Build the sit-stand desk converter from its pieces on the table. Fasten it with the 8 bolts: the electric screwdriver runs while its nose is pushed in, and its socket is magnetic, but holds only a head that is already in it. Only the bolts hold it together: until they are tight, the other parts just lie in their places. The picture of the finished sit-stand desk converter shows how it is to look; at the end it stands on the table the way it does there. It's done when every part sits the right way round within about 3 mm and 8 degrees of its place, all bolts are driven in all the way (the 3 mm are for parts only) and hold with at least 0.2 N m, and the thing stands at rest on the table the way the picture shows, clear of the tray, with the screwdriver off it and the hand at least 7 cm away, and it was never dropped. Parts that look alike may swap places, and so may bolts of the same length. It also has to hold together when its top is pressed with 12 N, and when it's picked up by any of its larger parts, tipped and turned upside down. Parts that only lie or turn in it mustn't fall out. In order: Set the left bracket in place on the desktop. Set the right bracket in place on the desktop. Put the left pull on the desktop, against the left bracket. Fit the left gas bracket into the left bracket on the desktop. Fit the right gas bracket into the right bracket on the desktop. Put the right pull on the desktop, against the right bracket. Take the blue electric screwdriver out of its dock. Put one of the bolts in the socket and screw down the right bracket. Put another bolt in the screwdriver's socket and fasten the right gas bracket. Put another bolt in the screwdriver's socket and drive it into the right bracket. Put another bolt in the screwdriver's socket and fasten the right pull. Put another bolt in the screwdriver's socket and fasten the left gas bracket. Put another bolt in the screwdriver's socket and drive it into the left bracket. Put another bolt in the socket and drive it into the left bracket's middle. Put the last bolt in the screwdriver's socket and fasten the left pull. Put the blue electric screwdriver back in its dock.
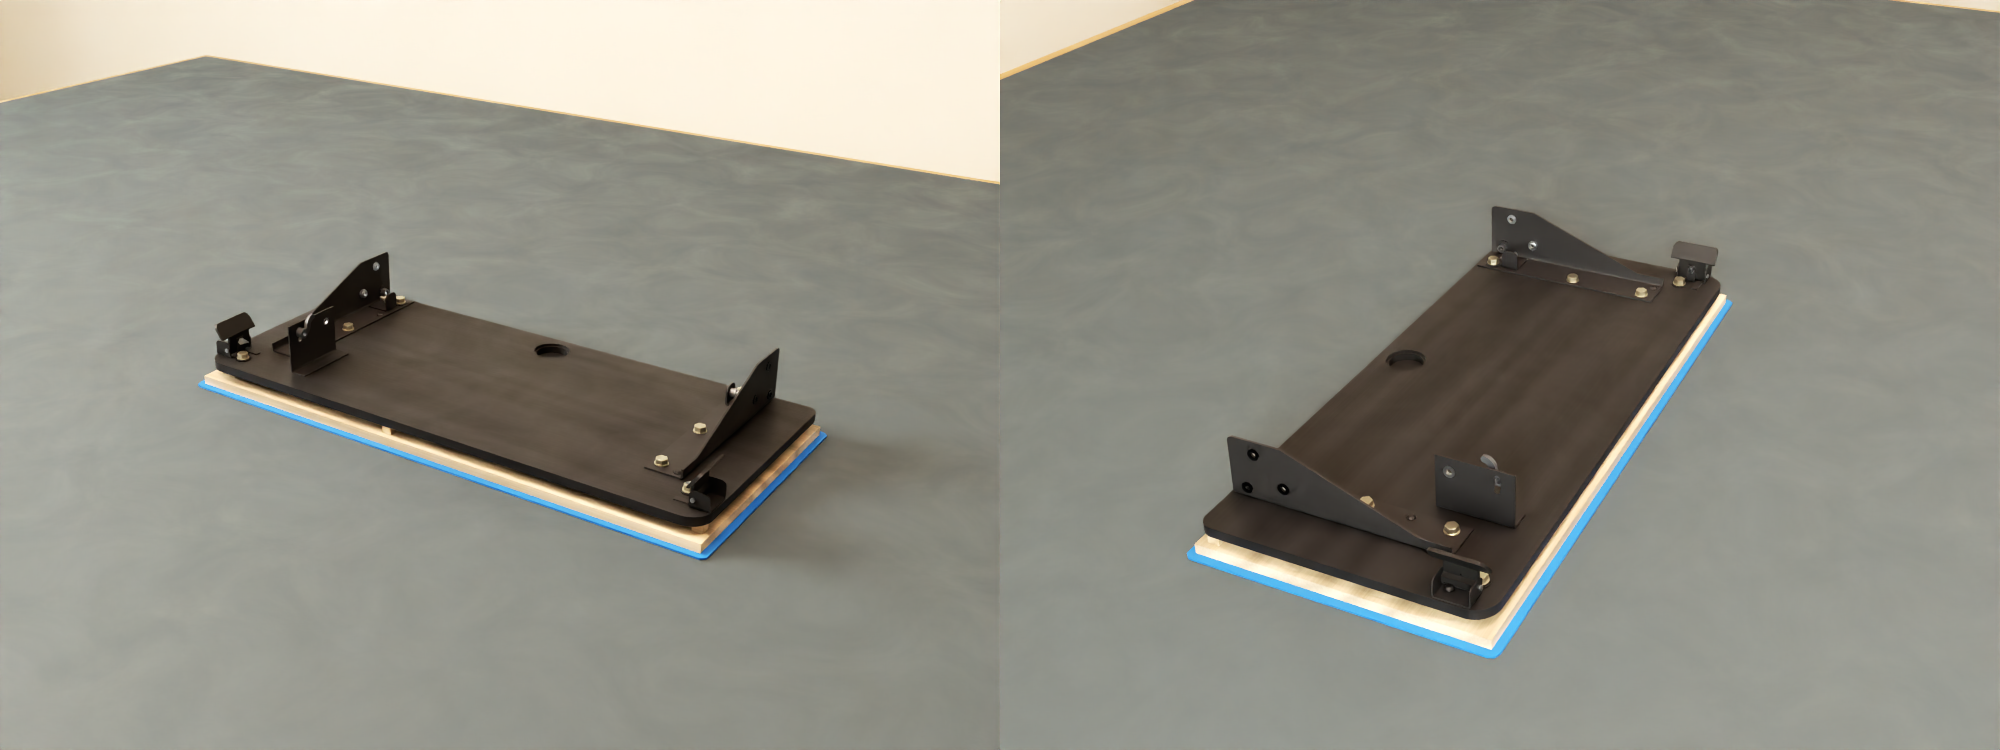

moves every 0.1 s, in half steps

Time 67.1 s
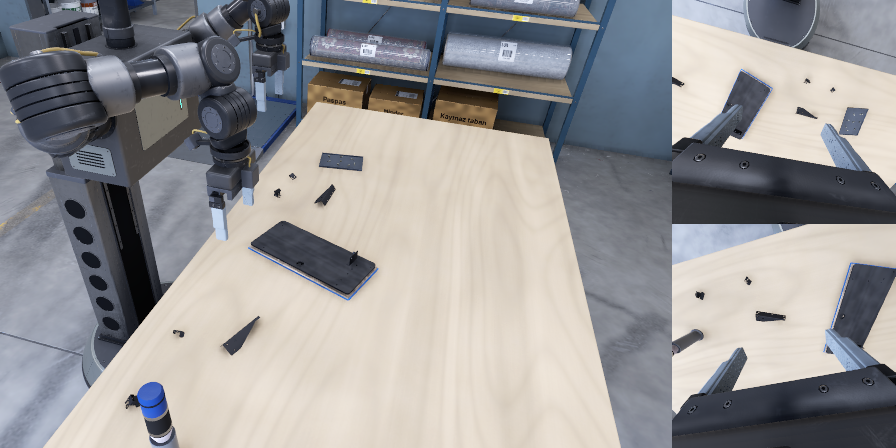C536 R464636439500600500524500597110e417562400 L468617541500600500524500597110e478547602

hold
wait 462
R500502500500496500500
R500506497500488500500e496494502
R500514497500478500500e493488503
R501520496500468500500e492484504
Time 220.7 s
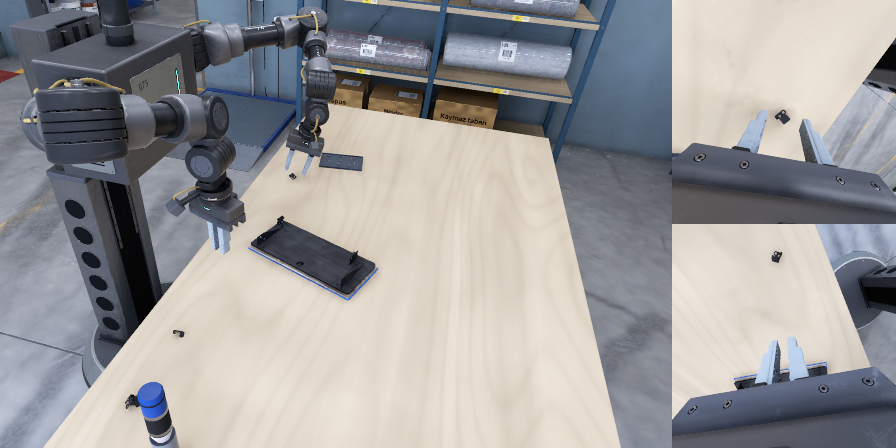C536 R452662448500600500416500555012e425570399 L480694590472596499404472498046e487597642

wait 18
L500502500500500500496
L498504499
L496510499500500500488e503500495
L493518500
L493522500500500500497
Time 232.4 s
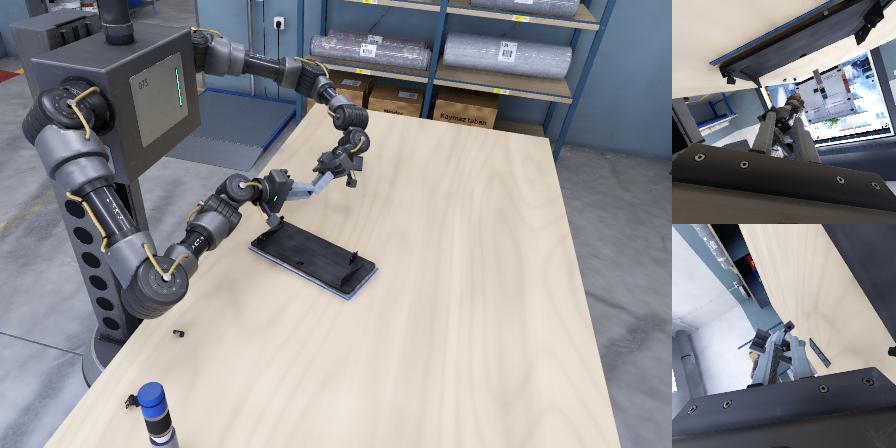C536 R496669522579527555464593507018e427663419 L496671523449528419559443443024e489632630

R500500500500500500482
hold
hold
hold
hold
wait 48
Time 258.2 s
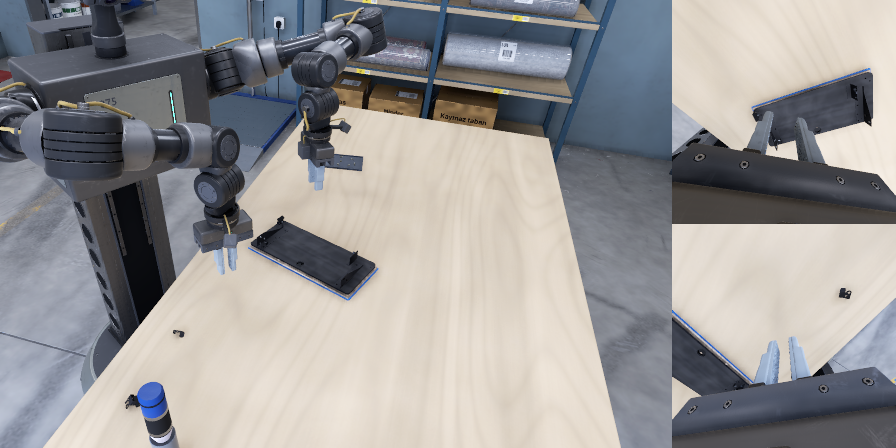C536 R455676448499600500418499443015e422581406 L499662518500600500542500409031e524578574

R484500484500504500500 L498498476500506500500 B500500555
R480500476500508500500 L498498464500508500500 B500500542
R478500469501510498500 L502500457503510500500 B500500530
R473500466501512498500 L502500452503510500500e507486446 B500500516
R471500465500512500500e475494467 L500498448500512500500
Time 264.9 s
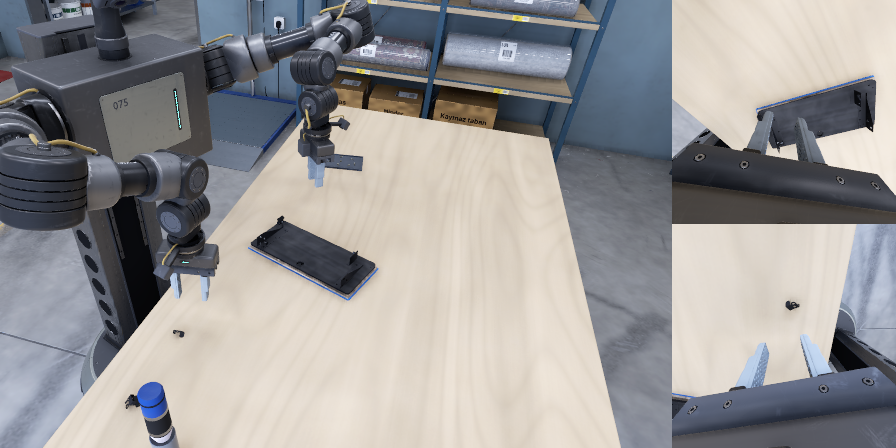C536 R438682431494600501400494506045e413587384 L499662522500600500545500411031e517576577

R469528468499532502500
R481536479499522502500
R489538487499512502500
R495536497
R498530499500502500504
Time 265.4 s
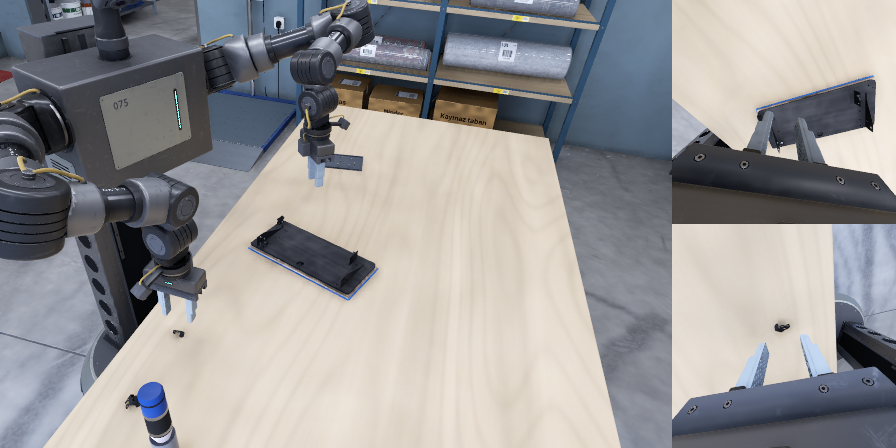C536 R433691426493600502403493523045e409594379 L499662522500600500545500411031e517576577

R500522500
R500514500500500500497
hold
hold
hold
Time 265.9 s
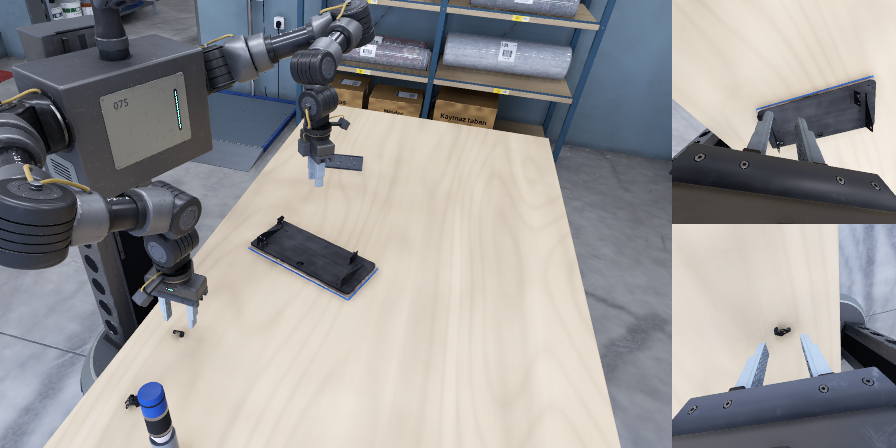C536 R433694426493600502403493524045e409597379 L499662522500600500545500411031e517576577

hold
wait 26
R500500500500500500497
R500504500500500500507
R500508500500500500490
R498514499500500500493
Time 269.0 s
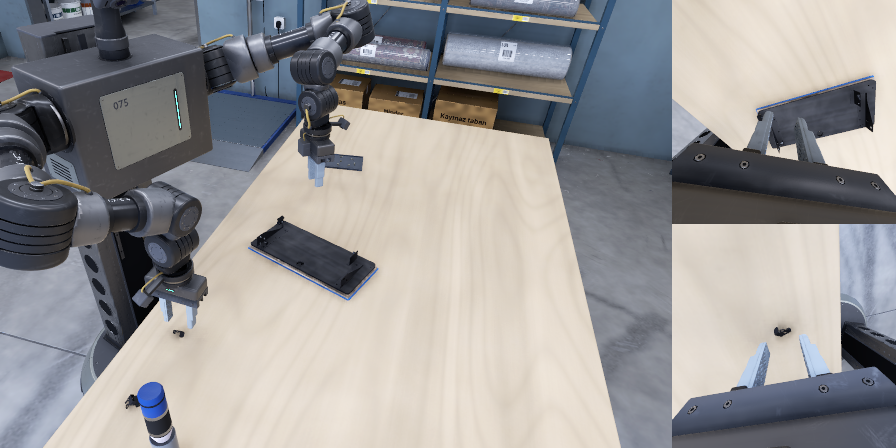C536 R433694426493600502403493523042e409598379 L499662522500600500545500411031e517576577

R498520499500500500490
R497522500
R499522502e508512503
R499518502
R500512500
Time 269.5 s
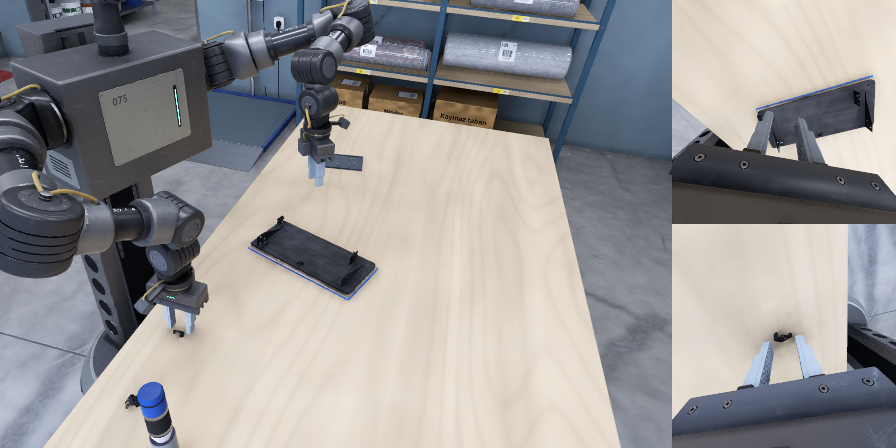C536 R433700426493600502403493524032e411601379 L499661522500600500545500411031e518575576

hold
R500500500
R500500500500500500467
hold
hold
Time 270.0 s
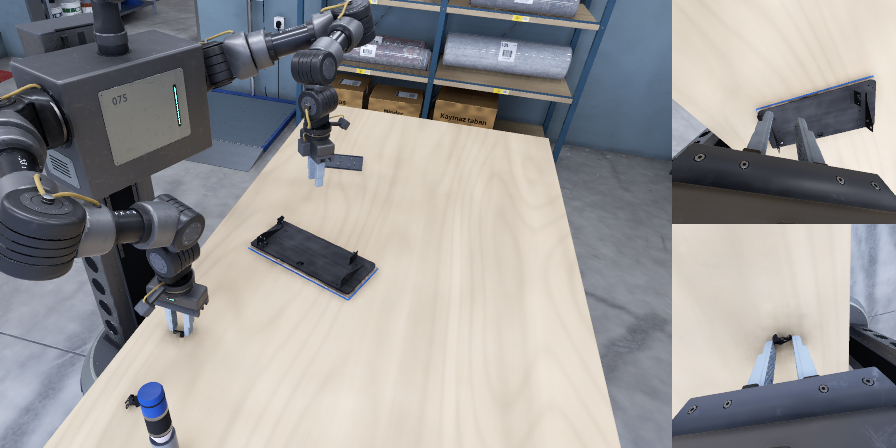C536 R433701426493600502403493523024e411602379 L499662522500600500545500411031e518575576

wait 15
L500500500500500500503
R499498502 L499500494498502503500
R499494502 L499500484495506506497e499498502
R500486500 L499500467491514516500
R500478500 L500498448485520524492
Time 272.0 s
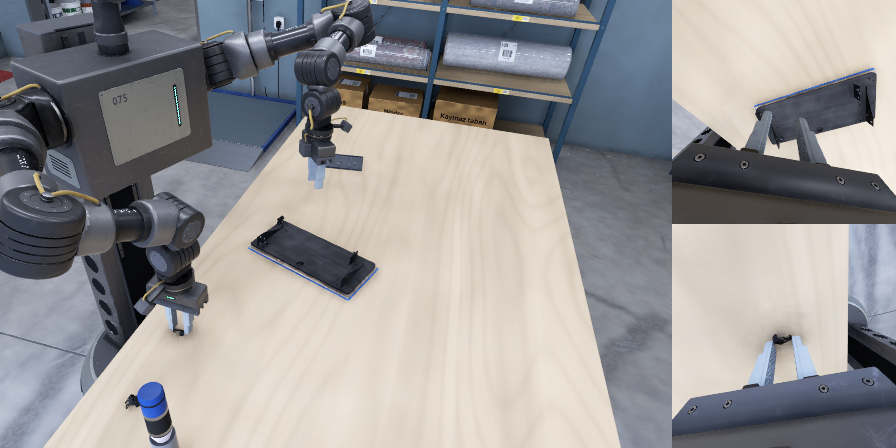C536 R433700426493600502403493524024e410601379 L499662520497600498543500409034e518575576

R500470500 L500498428477528532500
R500462500 L498498410468534541497
R500460500 L498496400463538545500e512542479
R502458501501498498500 L499494391457540546500
R508462503502490494500 L498494393452538542500
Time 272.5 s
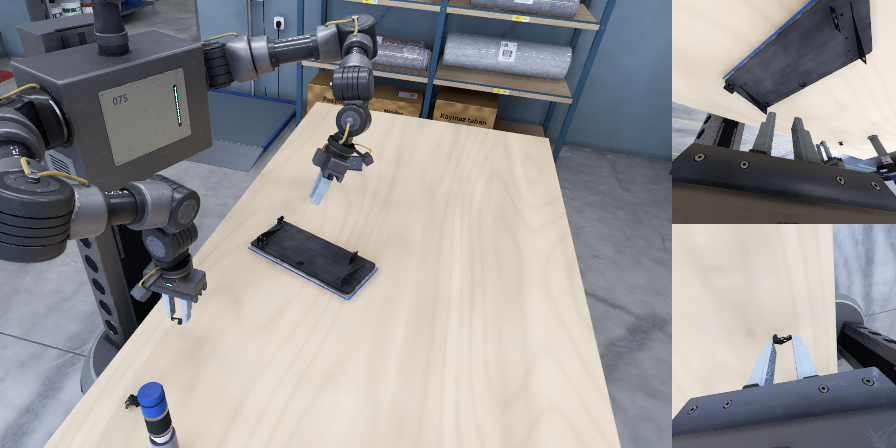C536 R433690426494600502403493523024e409594379 L499661495457588478514483403023e521585572

R515466510505482489500 L497496397451534541496
R528474520507472480500 L494498409457526536500
R537482527510460473500 L487504422465520529500
R545488530508450464500 L478510442474514519500
R552490535509444457500e472522480 L473516459482508512500
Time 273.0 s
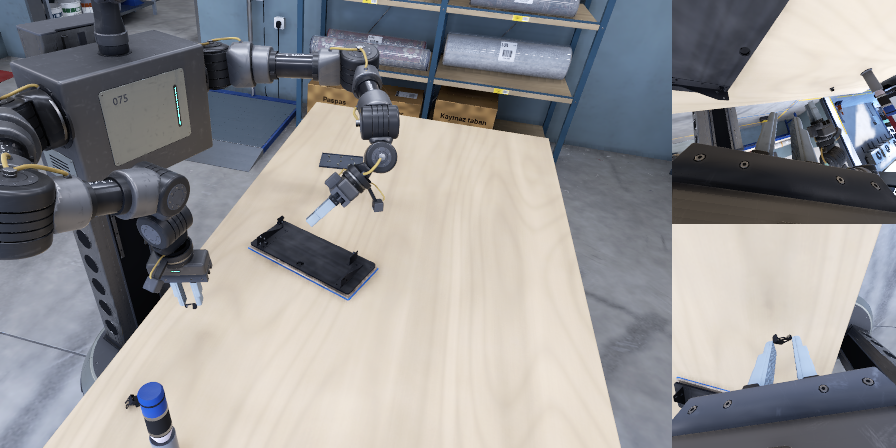C536 R439684431508599508400508499024e405592376 L497661475430563466502454411019e523599559

R555490540507442453500 L473518473491502506500
R557490541502440450500 L476518483
R556492538497442449500 L481516492
R558490539494444447500 L487510493
R556490538489448443500 L492504497
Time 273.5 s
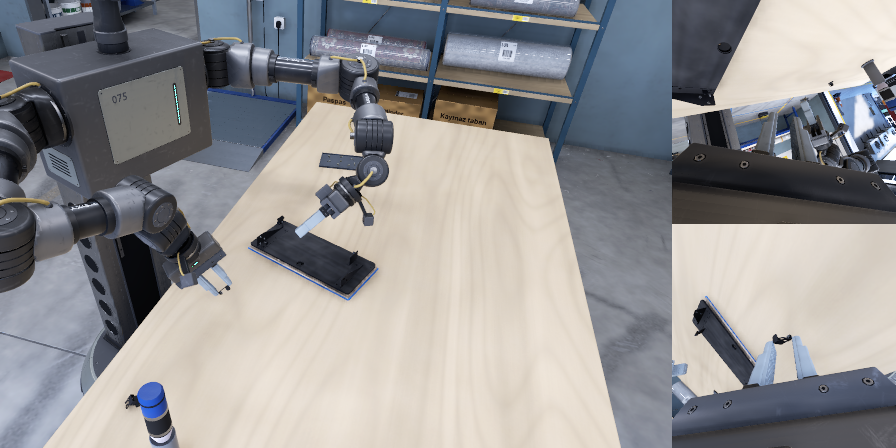C536 R453682440540589522425546452024e398603372 L491665470427558464502450414019e523604556

R555488540486450441500e462578488
R554486538483452441500
R554486538479456440500
R554486538476458438500
R553486536472464436500
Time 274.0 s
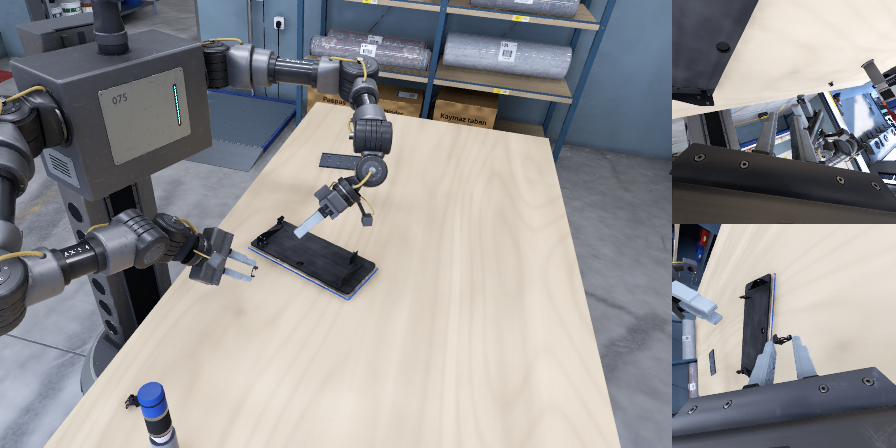C536 R469678452570562536488559420024e389625371 L491665469427559464502449414019e523604556

R553484536471468435500e466610523
R552486537469472433500
R550484536466476434500
R548484532465482436500
R542486530468486442500e502572546 L500500500
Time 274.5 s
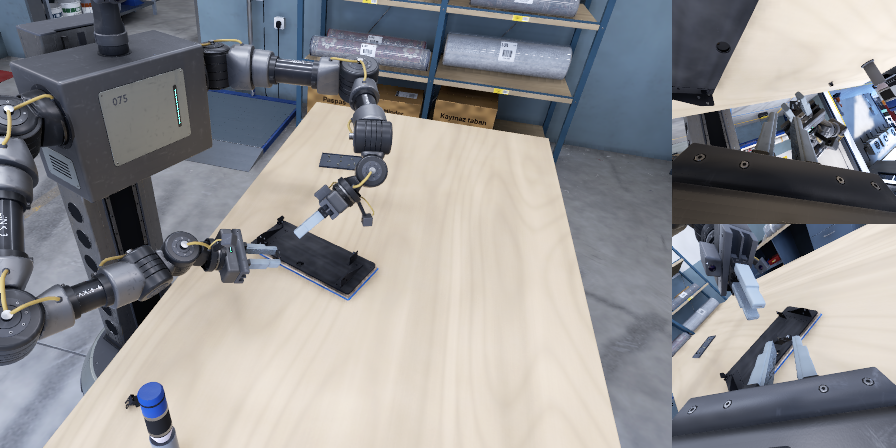C536 R482674460586529542535527410024e384650379 L491665469427559464502449414019e523604557

R536490526473490451500
R525492520480494463500
R517496514486498475500
R510496507493500485500
hold
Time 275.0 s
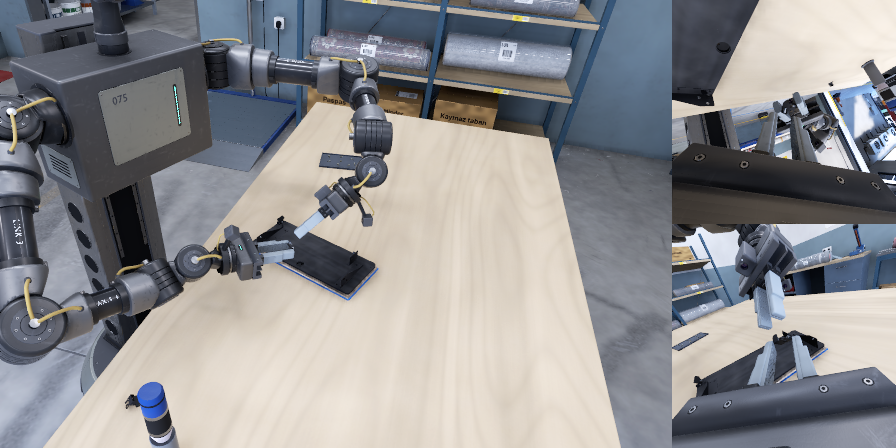C536 R488672465590510543543500410024e386660386 L491666469427558464502449414019e523604556

hold
hold
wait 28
L498502499
L495506497
L489510495
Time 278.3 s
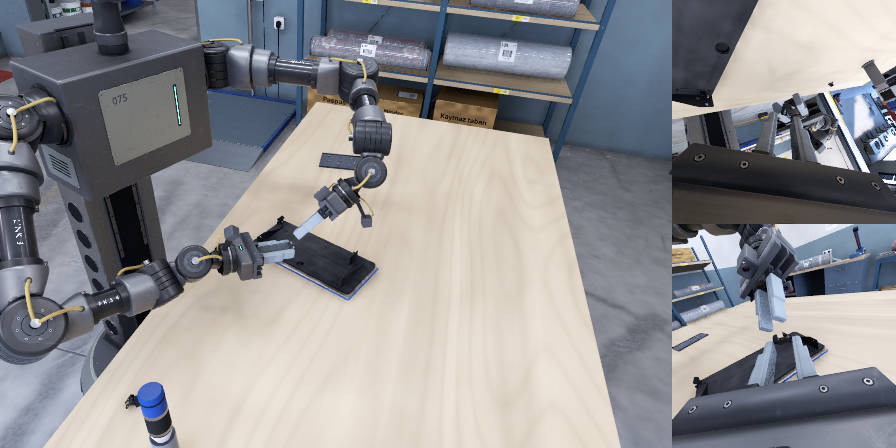C536 R488672465590509543543500410024e386660386 L490666469427559464502449414019e523605556

L484512491
L484512491
L487512493
L492508497
L494504498
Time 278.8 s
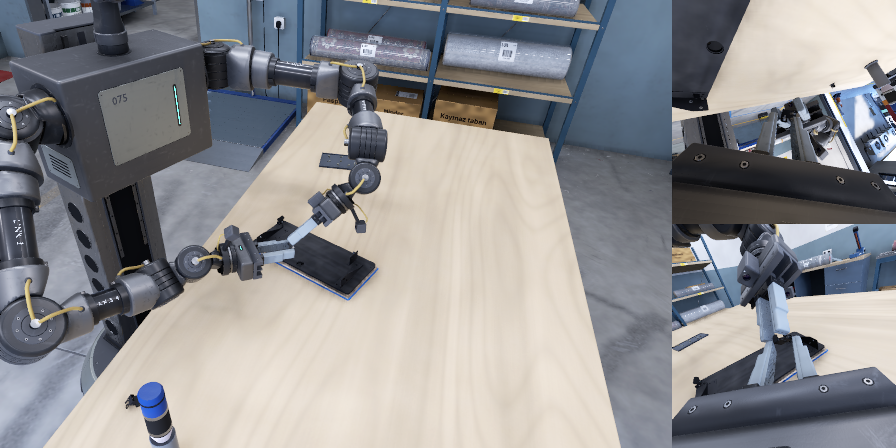C536 R488672465590509543543500410024e386660386 L487669467427558464502450414019e523607554

hold
hold
L499500502500500500481
hold
hold
hold
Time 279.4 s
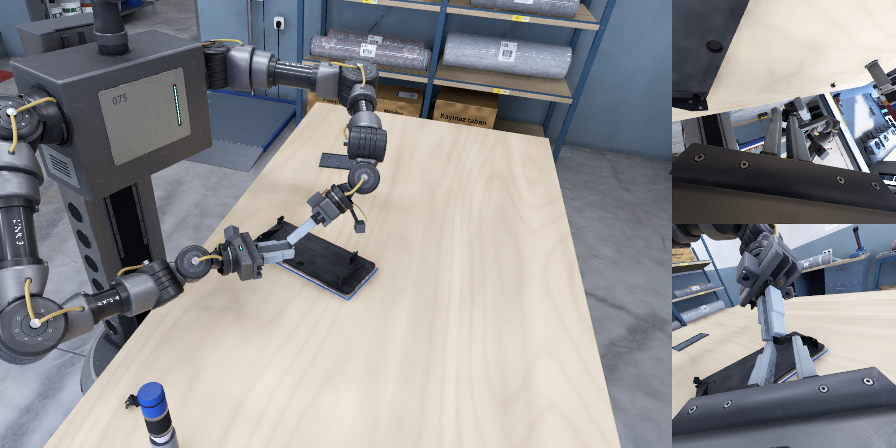C536 R488672465590509543543500410024e386660386 L487669467427558464502449414008e523607555

hold
hold
hold
L500500500
hold
hold
hold
R499500502
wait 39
R500500500500498500515
R500500500500498500509
hold
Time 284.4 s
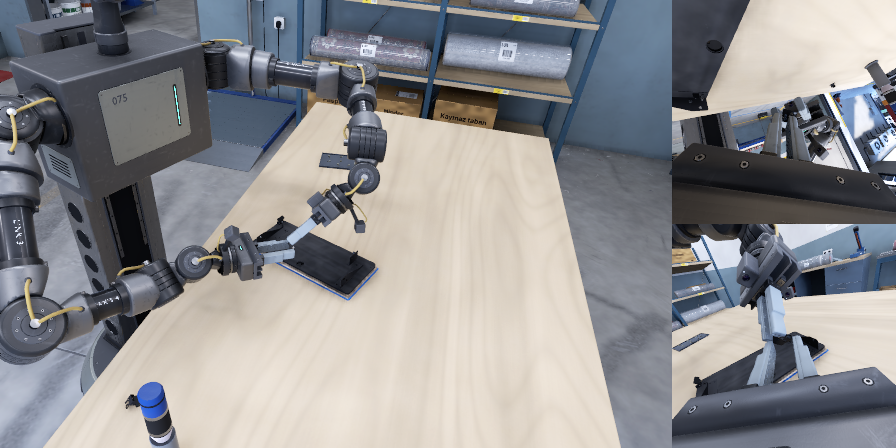C536 R488672465590509543543500410025e386660386 L487669467427558464503450414008e523607555

hold
R498498499
R494498498
R486498495
R480498490 L502498501
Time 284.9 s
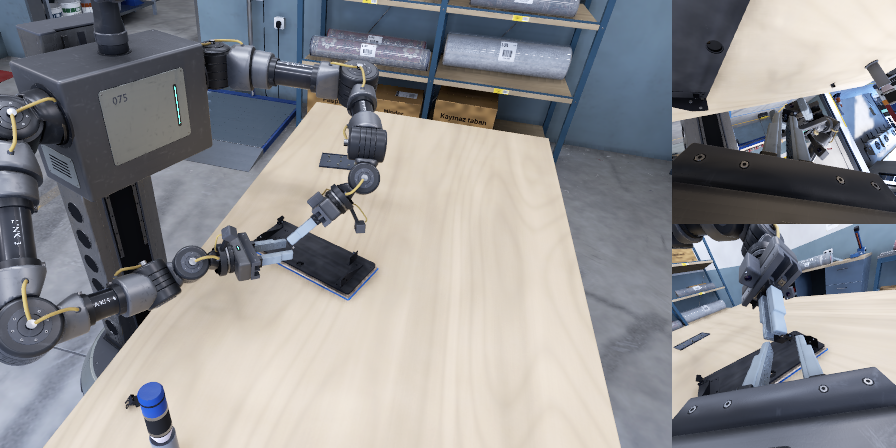C536 R486672464590509543543500410033e384659385 L487669467427558464502449414008e523607555

R472498485499500502500 L508494503
R462496480498500503500 L513490507500500497500
R455496473497500508500e465472467 L520492507500502493500
R448496465493500517500 L527496507502504487500e499464492
R444494458489500526500 L534504505505506476500
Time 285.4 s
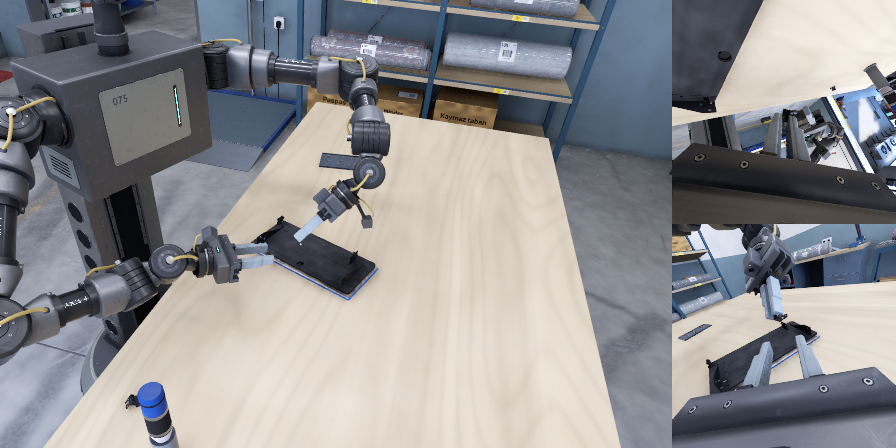C536 R475671457588519543543500410033e376654378 L492668469431563465498450413008e523603555

R440492450483500534500 L539512501507510463500
R435492443480498542500 L543524499511512454500
R432492437477498550500 L547530497514516446500
R430492433476500554500e515326459 L548534498515518444500
R430490430473500555500 L551534497516520443500
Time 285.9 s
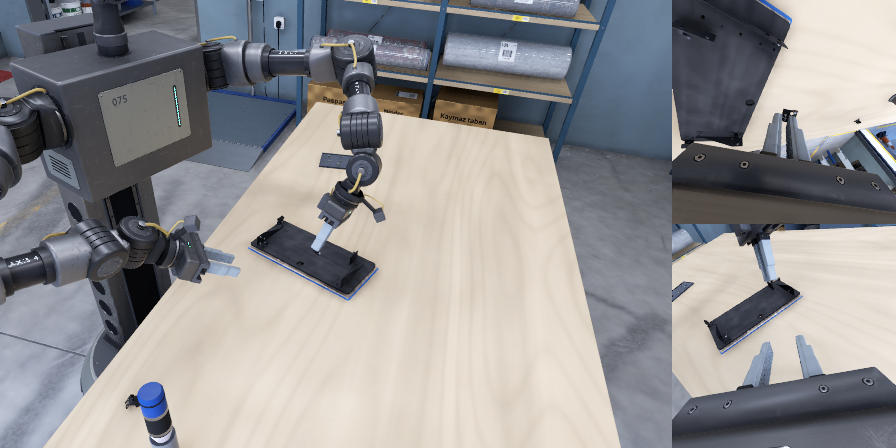C536 R458669442573558536544501410033e372621365 L503675468460590481468467411008e519589542

R426490428473500555500 L551534497516520443500
R426490428472502556500 L548532498517518446500
R424488428474502557500e524368515 L541532498517516453500
R425486429474500557500 L534536497515514462500
R425484429475500556500 L525542496511510474500
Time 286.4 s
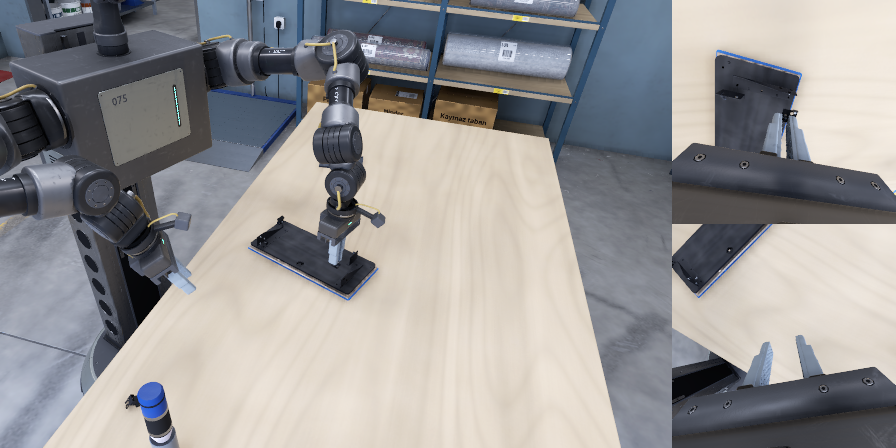C536 R439666424537591519544501410033e375587366 L514683468498600498447497415008e511583525

R429484431474500553500 L513548499508506486500
R434484438475502549500e529430525 L506546499503502492500
R446484449480500542500 L500540500e505536494
R458486462484500533500 L500530500
R471490475489500522500 L499522502
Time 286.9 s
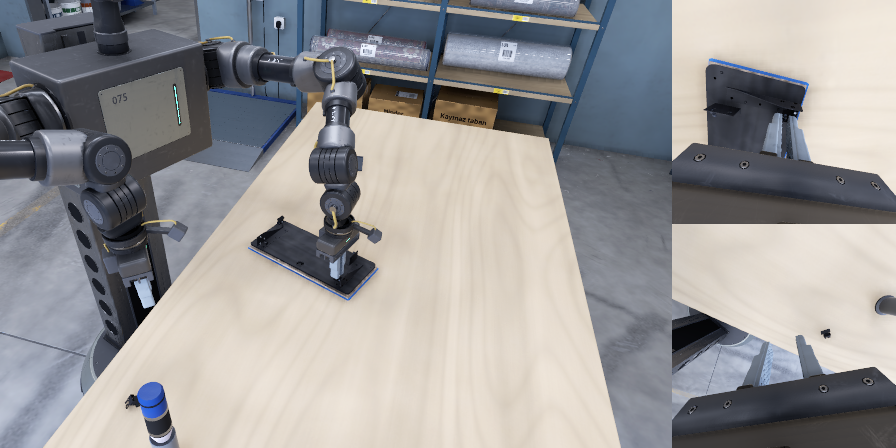C536 R425662411504600502543500410033e380573370 L516693467503600500446502416008e511591520

R483496486493500513500 L500512500
R493498493
hold
R500498500499500502500
hold
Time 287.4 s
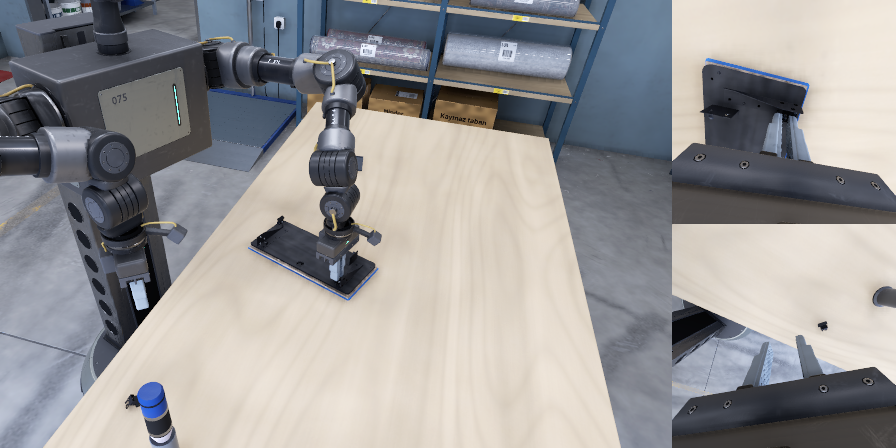C536 R424662409500600500543500410033e381571371 L516694467503600500446502416008e511592520

hold
hold
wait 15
L503502500
L504504498
L504506498
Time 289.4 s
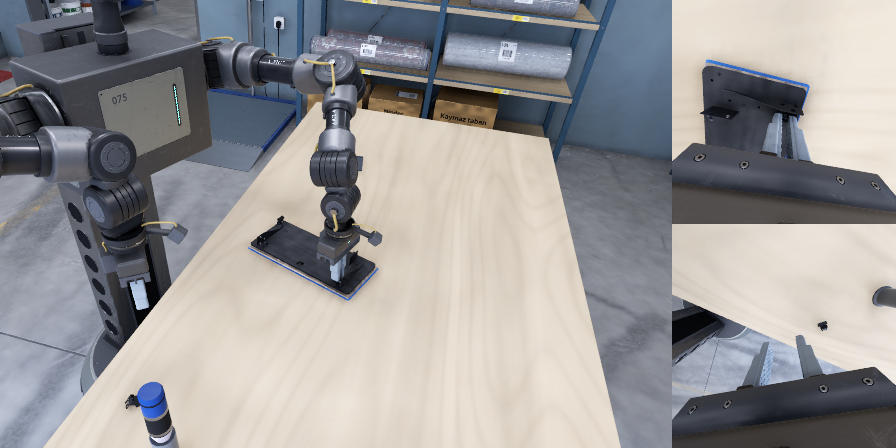C536 R424662410500600500543500410033e381571372 L516695467503600500446502416008e511592519

L503506500
L501506498
L500506500
L500504500
L500504500
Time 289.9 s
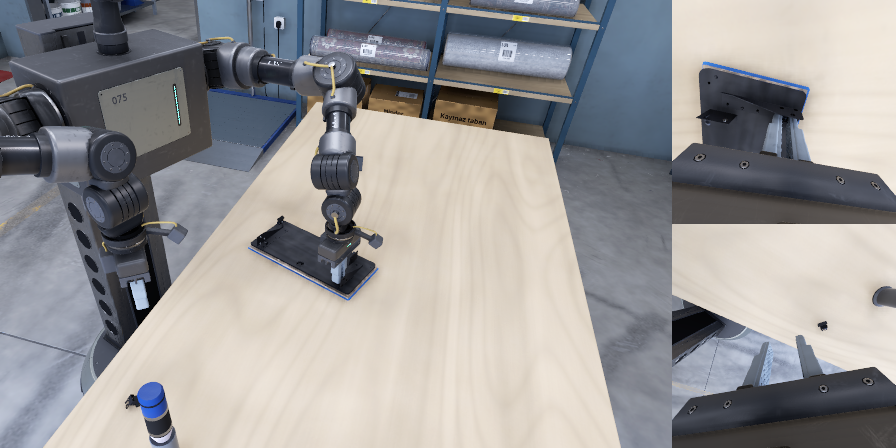C536 R424662410500600500543500410033e381571372 L516696467503600500446502416008e511593519

hold
hold
hold
hold
hold
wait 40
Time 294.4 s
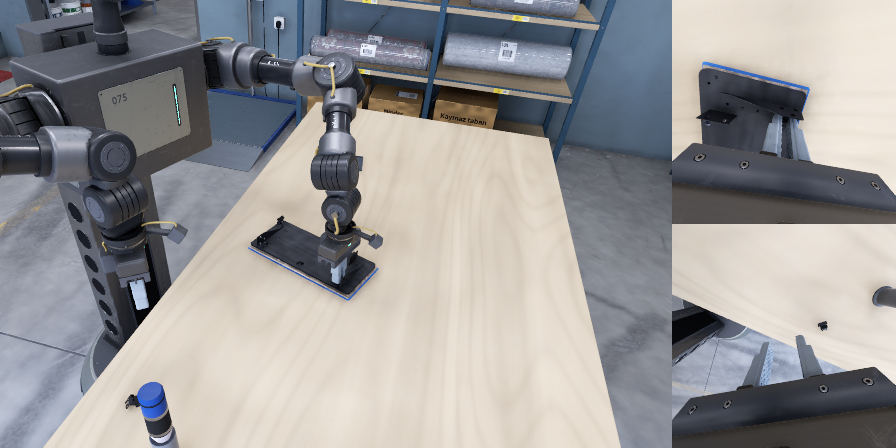C536 R424662410500600500543500410033e381571372 L516696467503600500446502416008e510593519

hold
hold
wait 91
L499498502500500500514
L499498502500500500507
hold
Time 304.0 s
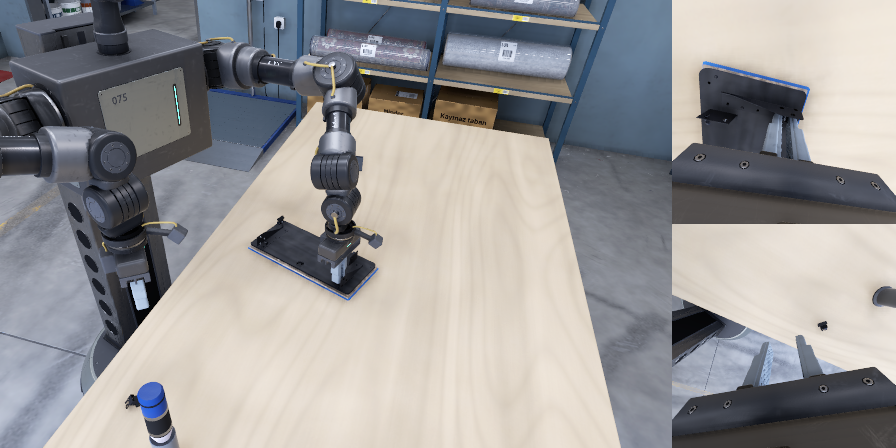C536 R424662409500600500543500410033e381571372 L516696467503600500446502416012e511593519

R499500502
hold
R499504494 L500496500
R498510486500498500503 L500492500
R495522472500496500500 L500486500
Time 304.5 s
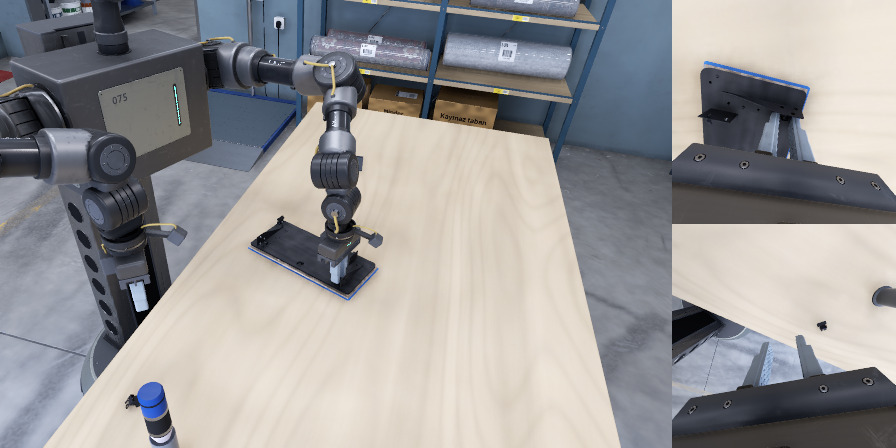C536 R424663408500600500543500410033e381572371 L516695467503600500446502416015e511593519

R493530458500494500507 L500478500
R490542441500492500500 L501470498
R491550430500492500503 L502462501
R489558423500490500500 L499458509
R490558424500490500500e466540486 L493458517
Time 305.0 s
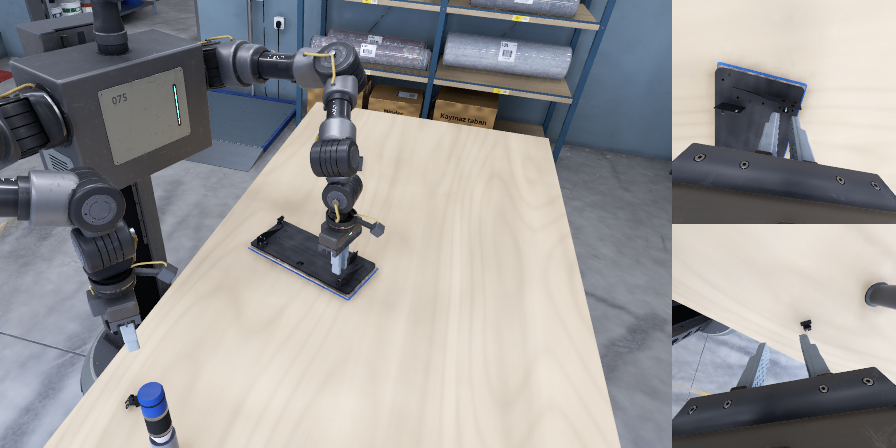C536 R422674393500600501550501413043e373582366 L516687468503600500446502416015e511587521

R493558434500490500500 L488458533
R496554448498492499503 L484460553
R497552466 L480462569500500503500
R497550480 L475464583
R500542493 L471462592
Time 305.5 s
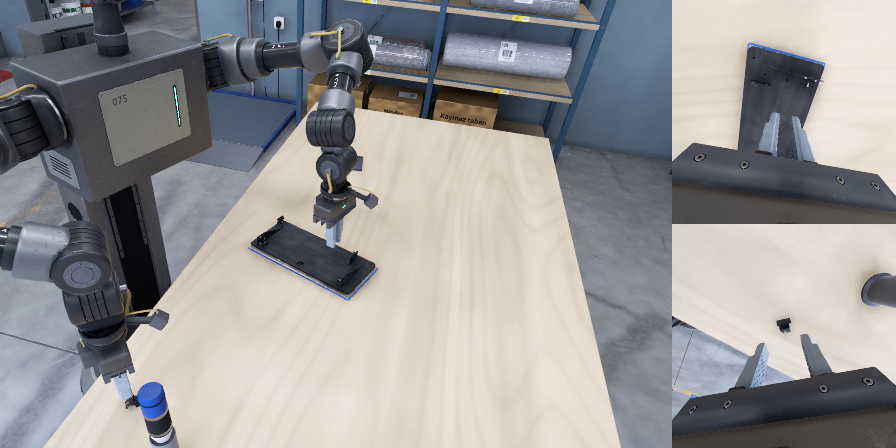C536 R421687381499600501554501416046e370591364 L513678479503600500446501416015e515578536

R500534497 L468462595500500503500
R500524500 L467464597
R499514502 L469464598
R500506503 L470466594500500503500e500468589
L472466591
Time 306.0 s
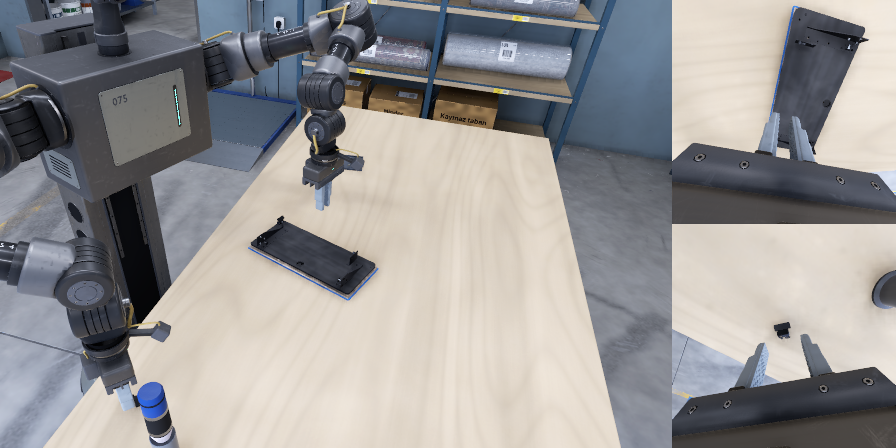C536 R420694381500600500554500416046e371595364 L504668506502600499446500416015e517571559

R500500500 L473470582
L478476568
L485482548
L491488530
L495494514
